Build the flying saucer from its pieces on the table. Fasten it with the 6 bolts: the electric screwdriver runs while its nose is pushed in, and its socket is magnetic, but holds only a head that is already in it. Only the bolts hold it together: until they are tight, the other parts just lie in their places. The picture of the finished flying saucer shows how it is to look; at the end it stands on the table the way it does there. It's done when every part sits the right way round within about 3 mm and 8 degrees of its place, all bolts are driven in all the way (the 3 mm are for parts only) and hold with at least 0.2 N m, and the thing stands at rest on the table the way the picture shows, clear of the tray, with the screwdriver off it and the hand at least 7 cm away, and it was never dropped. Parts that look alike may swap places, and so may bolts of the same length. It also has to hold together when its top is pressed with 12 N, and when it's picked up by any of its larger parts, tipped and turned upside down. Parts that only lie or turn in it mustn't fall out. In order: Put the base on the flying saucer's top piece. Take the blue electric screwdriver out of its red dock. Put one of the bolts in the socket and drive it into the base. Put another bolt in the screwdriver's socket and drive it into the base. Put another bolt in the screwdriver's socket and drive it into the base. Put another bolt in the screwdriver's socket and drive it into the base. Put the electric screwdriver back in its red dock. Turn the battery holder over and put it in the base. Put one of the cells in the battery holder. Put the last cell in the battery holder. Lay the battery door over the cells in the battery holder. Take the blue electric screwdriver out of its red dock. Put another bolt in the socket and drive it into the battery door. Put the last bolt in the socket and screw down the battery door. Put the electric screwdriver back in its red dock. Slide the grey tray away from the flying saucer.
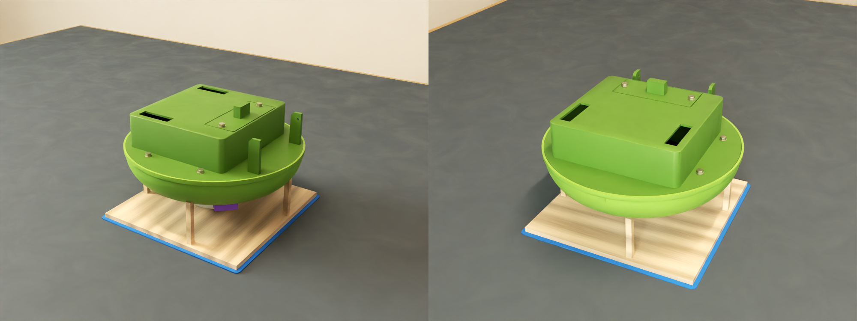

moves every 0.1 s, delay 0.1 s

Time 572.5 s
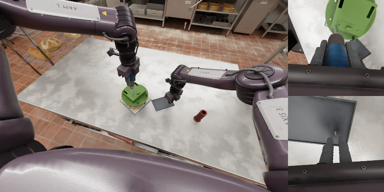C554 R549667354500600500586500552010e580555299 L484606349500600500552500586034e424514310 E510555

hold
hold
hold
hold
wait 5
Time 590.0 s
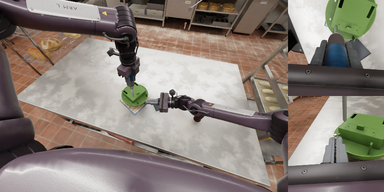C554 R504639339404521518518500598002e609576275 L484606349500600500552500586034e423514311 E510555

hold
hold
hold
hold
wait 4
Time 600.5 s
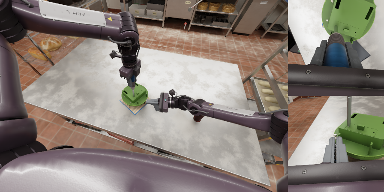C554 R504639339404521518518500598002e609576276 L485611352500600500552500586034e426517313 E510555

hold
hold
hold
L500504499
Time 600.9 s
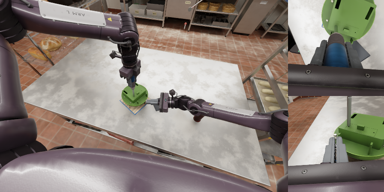C554 R504639339404521518518500598002e609576276 L485611352500600501552499586034e426517313 E510555

hold
hold
hold
hold
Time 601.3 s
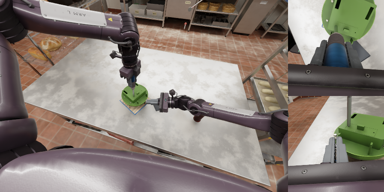C554 R504639339404521518518500598002e609576276 L485611352500600500552500586034e426517313 E510555

hold
L499504499
hold
hold
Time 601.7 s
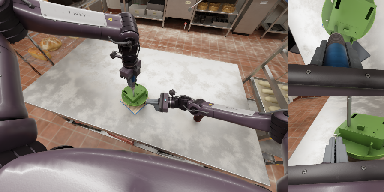C554 R504639339404521518518500598002e609576276 L485612352500600500552500586034e426517314 E510555

hold
hold
hold
hold
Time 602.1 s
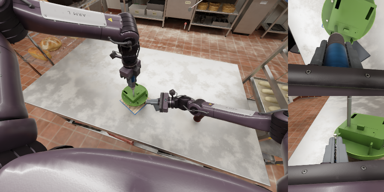C554 R504639339404521518518500598002e609576276 L485612352500600500552500586034e426517314 E510555

hold
hold
L499504498
hold
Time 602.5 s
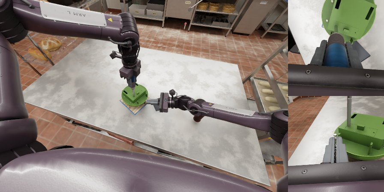C554 R504639339404521518518500598002e609576276 L485612352500600500552500586034e426517314 E510555

hold
hold
hold
hold
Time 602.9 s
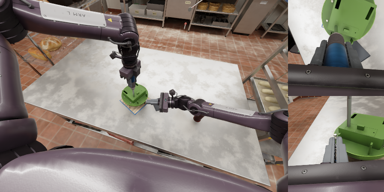C554 R504639339404521518518500598002e609576276 L485612352500600501552499586034e426517313 E510555

hold
hold
hold
hold
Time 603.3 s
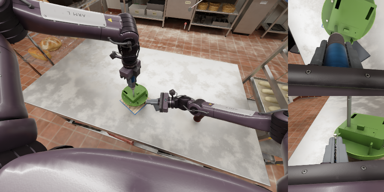C554 R504639339404521518518500598002e609576276 L485612352500600501552499586034e426517313 E510555

hold
hold
hold
hold
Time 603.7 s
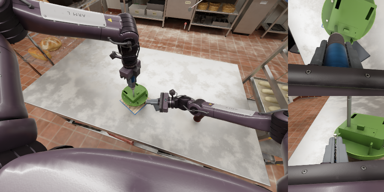C554 R504639339404521518518500598002e609576276 L485612352500600501552499586034e426517313 E510555

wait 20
L499502499
R499499499 L499500499
L500497499
L500491498
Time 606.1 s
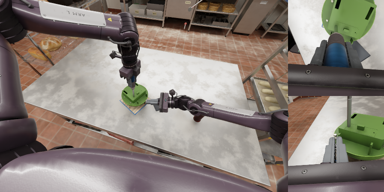C554 R503639339404521517518500598002e609576276 L485611352500600500552500586034e426517313 E510555

L503484499500498500500
L510474499500494500500
R500499498500500500500 L519472498500488501500e519489500
L529472499500483501500
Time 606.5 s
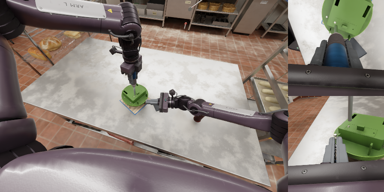C554 R504639339404522517518500598002e609575275 L488604352500600500546500589034e427515312 E510555

R500500499 L533476498500481500500e532487499
L531484494500483500500
L523492490501487500500e520496500
L514502486500493500500
